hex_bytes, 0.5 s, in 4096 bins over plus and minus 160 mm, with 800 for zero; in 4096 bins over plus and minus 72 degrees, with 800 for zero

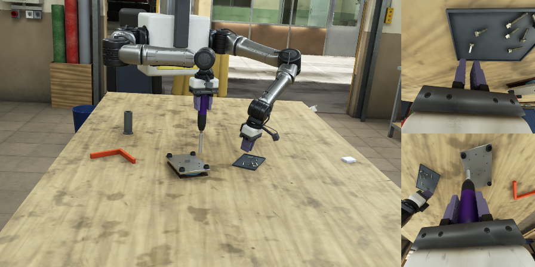R 30 379 1500, 1 100 0, -94 1 -35, 32. L 228 588 1669, -19 97 13, -59 -1 -81, 13. Base. Camera 633, 2 31 95, 100 -6 0

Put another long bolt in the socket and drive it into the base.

800800800800800800FFF8B68138F47EE7FF7ADDBC800800800
